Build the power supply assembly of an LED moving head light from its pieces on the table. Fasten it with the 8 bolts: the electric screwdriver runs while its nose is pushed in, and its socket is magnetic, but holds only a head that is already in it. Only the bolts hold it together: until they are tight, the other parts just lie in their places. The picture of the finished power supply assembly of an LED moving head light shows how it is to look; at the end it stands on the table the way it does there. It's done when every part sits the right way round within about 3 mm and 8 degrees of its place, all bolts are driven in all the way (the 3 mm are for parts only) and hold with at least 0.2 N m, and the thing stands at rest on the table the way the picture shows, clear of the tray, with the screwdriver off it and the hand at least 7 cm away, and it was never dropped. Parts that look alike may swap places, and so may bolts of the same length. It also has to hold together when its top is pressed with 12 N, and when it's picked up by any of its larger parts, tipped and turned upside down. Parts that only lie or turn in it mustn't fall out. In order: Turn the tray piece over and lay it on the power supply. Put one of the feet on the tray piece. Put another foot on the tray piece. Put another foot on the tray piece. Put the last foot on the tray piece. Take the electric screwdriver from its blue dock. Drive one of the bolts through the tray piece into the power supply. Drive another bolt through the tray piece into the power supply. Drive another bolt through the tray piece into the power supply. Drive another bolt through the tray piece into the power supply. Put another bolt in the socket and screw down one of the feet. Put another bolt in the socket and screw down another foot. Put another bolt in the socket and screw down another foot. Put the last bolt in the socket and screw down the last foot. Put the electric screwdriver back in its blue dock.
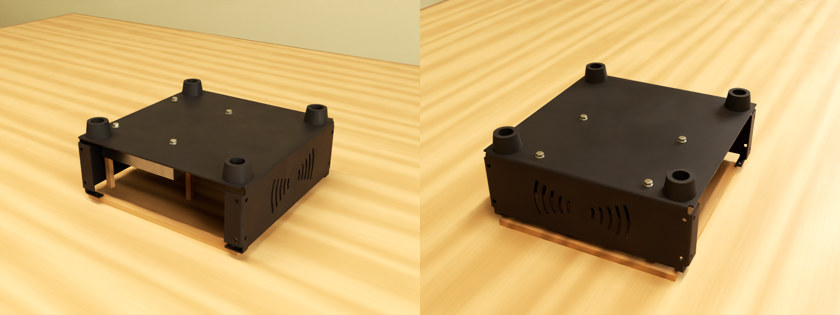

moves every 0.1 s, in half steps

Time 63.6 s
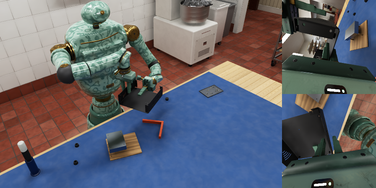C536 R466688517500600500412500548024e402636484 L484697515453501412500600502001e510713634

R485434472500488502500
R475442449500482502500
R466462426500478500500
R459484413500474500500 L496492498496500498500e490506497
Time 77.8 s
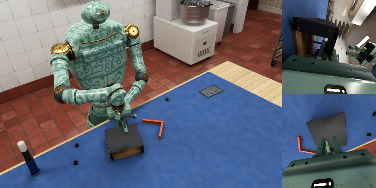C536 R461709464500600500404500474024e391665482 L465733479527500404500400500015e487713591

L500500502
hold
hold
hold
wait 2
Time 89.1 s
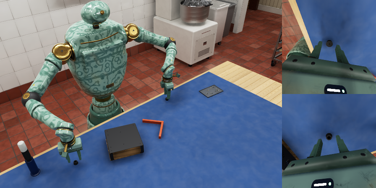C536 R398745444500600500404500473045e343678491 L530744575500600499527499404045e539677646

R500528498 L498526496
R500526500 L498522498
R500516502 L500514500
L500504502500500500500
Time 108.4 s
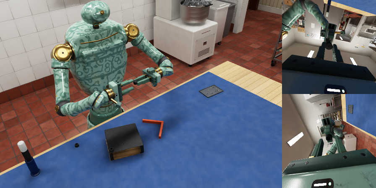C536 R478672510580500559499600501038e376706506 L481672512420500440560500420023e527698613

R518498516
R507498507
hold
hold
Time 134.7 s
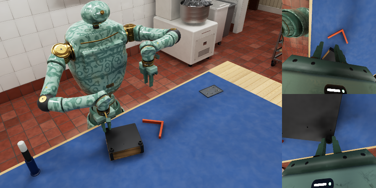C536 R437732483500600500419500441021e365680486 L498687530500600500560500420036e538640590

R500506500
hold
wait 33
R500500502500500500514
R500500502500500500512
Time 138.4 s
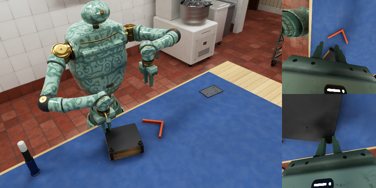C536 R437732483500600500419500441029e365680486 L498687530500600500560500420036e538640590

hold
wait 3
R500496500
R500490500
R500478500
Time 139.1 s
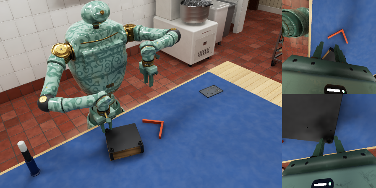C536 R438731483500600500419500441033e365680486 L498687530500600500560500420036e538640590

R502458496
R505442488
R516428478
R526424467
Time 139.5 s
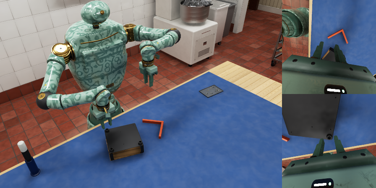C536 R439720481500600500419500441033e367673483 L498687530500600499560500420036e538640590

R528432465
R523448470
R516464480
R509478487
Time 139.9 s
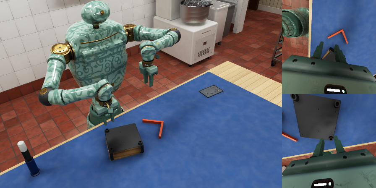C536 R444708474500600500419500441033e373666480 L498687530500600500560500420036e538640590

R505490494
hold
hold
hold
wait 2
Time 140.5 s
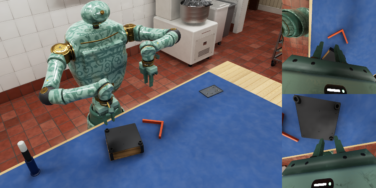C536 R445707474500600500419500441033e374665480 L498687530500600499560500420036e538640590

B500499500
B500495500
B500488500
B500481500
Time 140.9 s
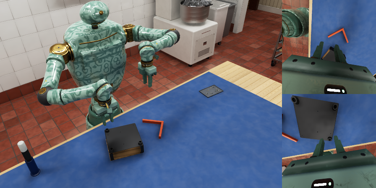C536 R442707472500600500419500441033e372665478 L496687528500600499560500420036e536640588

B500474500
B500468500
B501463500
B501457500
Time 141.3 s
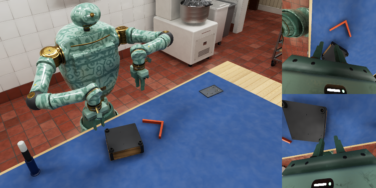C536 R431707463500600500419500441033e361665471 L484687519500600499560500420036e526640580

B500452499
B500447499
B501444500
B501441500
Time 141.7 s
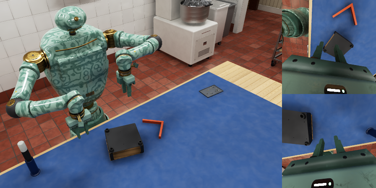C536 R412707449500600500419500441033e344665457 L466687505500600499560500420036e508640567

B500438500
B500436500
B500435499
B500436499
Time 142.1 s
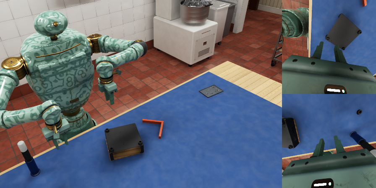C536 R390707433500600500419500441033e322665442 L443687489500600500560500420036e487640551

B501436500
B501437500
B500440500
B500443499
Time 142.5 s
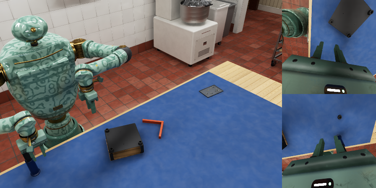C536 R369707417500600500419500441033e301665426 L422687473500600500560500420036e465640535

B501446499
B501450500
B500455500
B500461500
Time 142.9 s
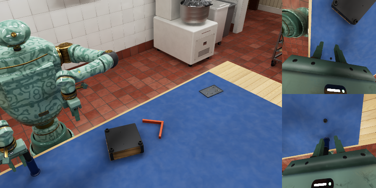C536 R352707405500600500419500441033e283665413 L406687461500600500560500420036e448640522

B500467500
B500472500
B500478500
B501486500
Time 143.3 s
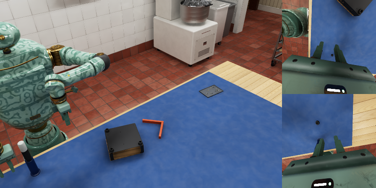C536 R343707398500600500419501441033e273665406 L397687454500600500560500420036e438640515

B501493500
hold
hold
hold
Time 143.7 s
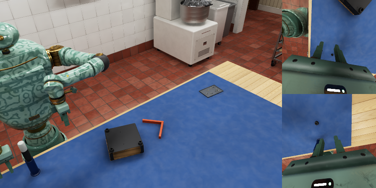C536 R343707398500600500419500441033e272665405 L397687454500600499560500420036e437640514

hold
hold
hold
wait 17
R502504502 L492500497
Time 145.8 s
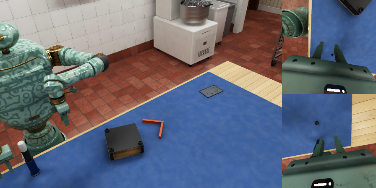C536 R343707398500600500419500441033e272665405 L397687454500600500560500420036e437640514

R508510503 L483500490
R518524504 L468498477
R530540505500500500506 L451498465
R544558507 L449500465
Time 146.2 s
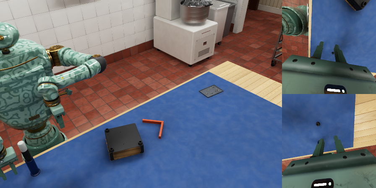C536 R347713399500600500419500441033e276668406 L390687449500600500560500420036e433639507

R555572508498500500512 L463500474
R559582510 L481498486
R557588510 L492498495
R545584509
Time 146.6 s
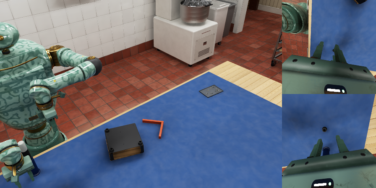C536 R359730400499600500419500441045e288678411 L385687445500600500560500420036e429638502

R530572505
R514554503
R504534500
R500518500
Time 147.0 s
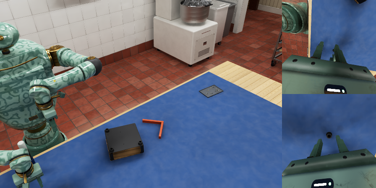C536 R363742401500600500419500441045e292684416 L385687445500600500560500420036e429638502

R500506500
hold
hold
hold
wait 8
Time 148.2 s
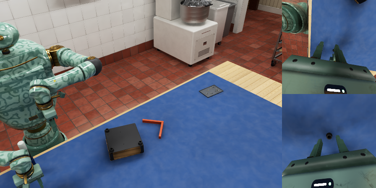C536 R363743401500600500419500441045e292685416 L385687445500600500560500420036e429638502

hold
R500500500
R500504500
R500510502
R498520502
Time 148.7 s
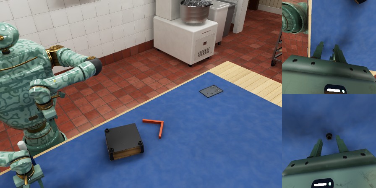C536 R363744401500600500419500441045e292685416 L385687445500600500560500420036e429638502

R498526500500500500493
R500526500
R500520500
R500512502
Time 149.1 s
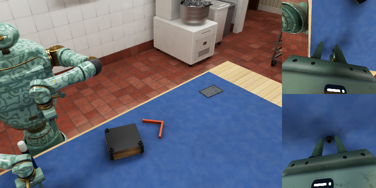C536 R363750401500600500419500441038e293687418 L385687445500600500560500420036e429638502

hold
hold
R500498500500500498462
hold
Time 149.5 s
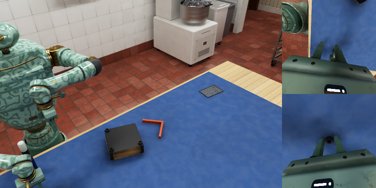C536 R363750401501600500419500441022e292688418 L385687445500600500560500420036e429638502

hold
hold
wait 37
R500494500
R500484502
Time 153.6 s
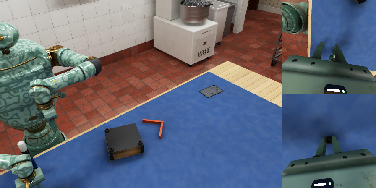C536 R363749401501600500419500441021e292687418 L385687445500600500560500420036e429638502

R500468502
R498452500
R498432500
R498414500
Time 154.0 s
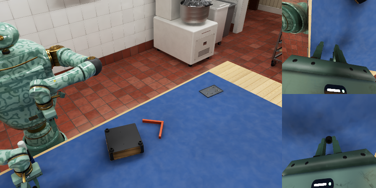C536 R362737401501600500419501441021e291684415 L385687445500600500560500420036e429638502

R500404502
R500402502
R500412500
R500428500
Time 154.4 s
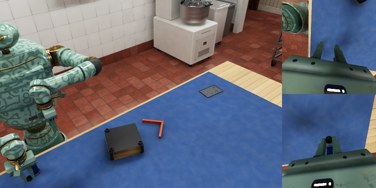C536 R363718401501600500419501441021e291673410 L385687445500600500560500420036e429638502

R500446500
R500466502500500502500
R500482502
R500492500
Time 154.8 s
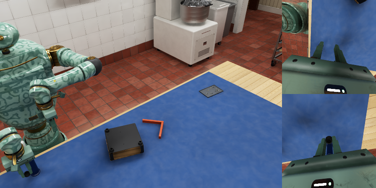C536 R363712401500600500419500441021e291668408 L385687445500600500560500420036e429638502

hold
hold
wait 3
B500503500
B500509500
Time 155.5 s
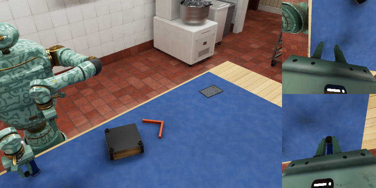C536 R363712401500600500419500441021e292668408 L385687446500600500560500420036e430638503

B500517500
B500524500
B499530500
B499537500
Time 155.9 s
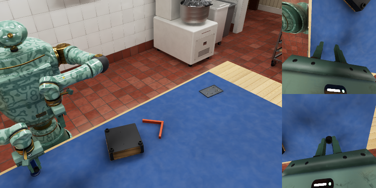C536 R372712408500600500419500441021e299668414 L394687452500600500560500420036e437638508

B499543500
B500549500
B500553501
B499557501
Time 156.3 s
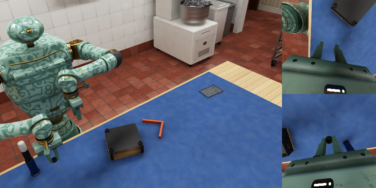C536 R390712420500600500419500441021e316668426 L412687465500600500560500420036e453638521

B499561500
B499564500
B499565501
B499566501
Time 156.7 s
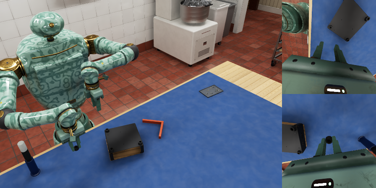C536 R411712437500600500419500441021e337668442 L434687482500600500560500420036e475638537

B499567500
B499566500
B499564500
B499561500
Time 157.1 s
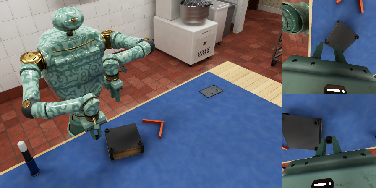C536 R434712454500600500419500441021e360668459 L456687499500600499560500420036e497638554

B499559501
B499555501
B500550500
B500544500
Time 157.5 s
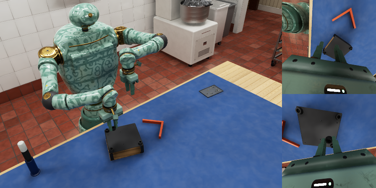C536 R452712467500600499419500441021e379668473 L474687512500600499560500420036e516638568

B499539500
B499532500
B500525500
B500518501
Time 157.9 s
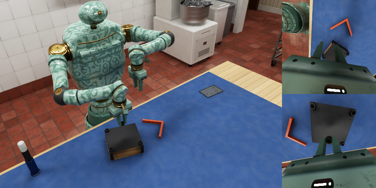C536 R462712475500600499419500441021e390668482 L484687520500600499560500420036e527638577

B500511500
hold
hold
hold
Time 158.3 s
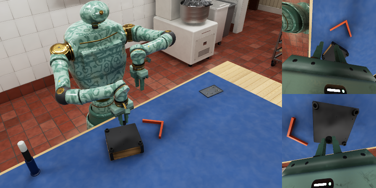C536 R463712476500600500419500441021e392668483 L485687521500600500560500420036e530638578

hold
hold
hold
hold
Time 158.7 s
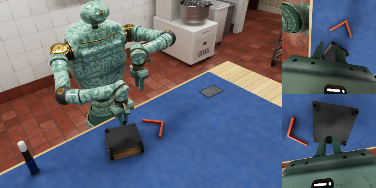C536 R463712476500600500419500441021e392668483 L485687521500600500560500420036e529638578

hold
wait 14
L500498502
R503500508 L501500512
R508502517 L503500524
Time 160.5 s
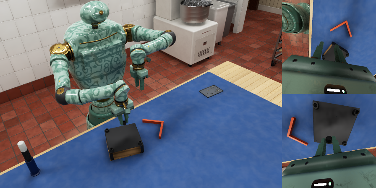C536 R464712477500600500419500441021e392668483 L485687522500600499560500420036e530638579

R517506532 L507498545
R525508545 L509498565
R532514560 L510498575
R535518566 L509500571
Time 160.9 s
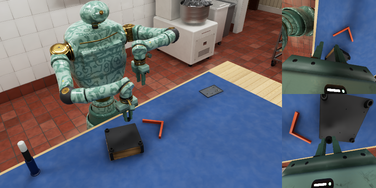C536 R469715487500600499419500441021e397669485 L488687535500600499560499420036e536637588

R530528557 L506500555
R524532541 L504500535
R512530521 L500498516
R503522508
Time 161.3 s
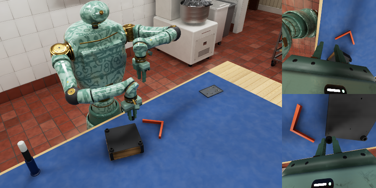C536 R474721494500600500419500441021e402673489 L488687542500600499560499420036e539637594

hold
hold
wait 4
R500500500
hold
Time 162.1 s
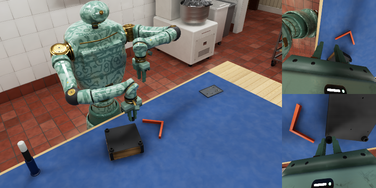C536 R474722494500600500419500441021e402674489 L488687542500600500560500420036e539636593

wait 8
R500500500
R500504500
R500514502
R500522502
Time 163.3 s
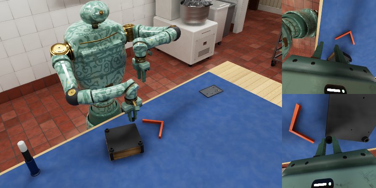C536 R474724494500600500419500441021e402675490 L488687542500600500560500420036e539636593

R500528500
R500534498
R500532500
R500522500
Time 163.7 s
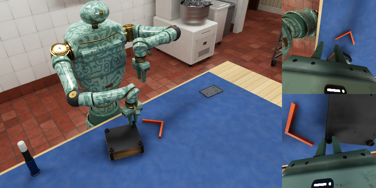C536 R474730494500600500419500441021e402679491 L488687542500600500560500420036e539636593

R500512500
hold
hold
hold
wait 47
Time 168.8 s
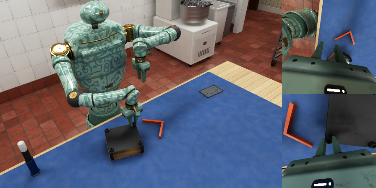C536 R474732494500600500419500441021e402680492 L488687542500600500560500420036e539636593

R500500502500500500515
R500500502500500500512
hold
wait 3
R498498500
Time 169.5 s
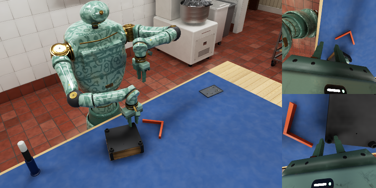C536 R474732494500600500419500441033e402680492 L488687542500600500560500420036e539636593

R498490500
R498482500
R492466497
R483452492500502500500
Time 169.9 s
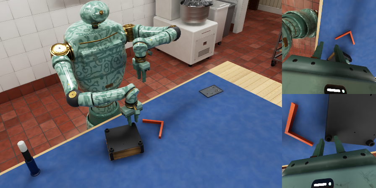C536 R473728494500600500419500441033e401678490 L488687542500600500560500420036e539636593

R460448480500504500500
R435454467500508500506
R416462459500510500500
R408468456500512500500
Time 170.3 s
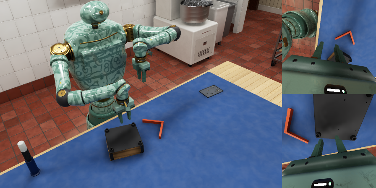C536 R461719488501600499416500445039e389672484 L488687542500600500560500420036e539637594

R406470454502514502500e410484478
R406470454502514502503
R404472454502516502500
R404472454500516502500
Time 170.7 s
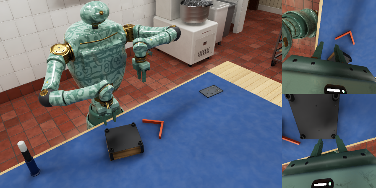C536 R442712478501600499411500454042e370668480 L488687542500600499560500420036e539637594

R402472454500516500500
R404474454500518500505
R405474452500518502500
R405474452502518502500
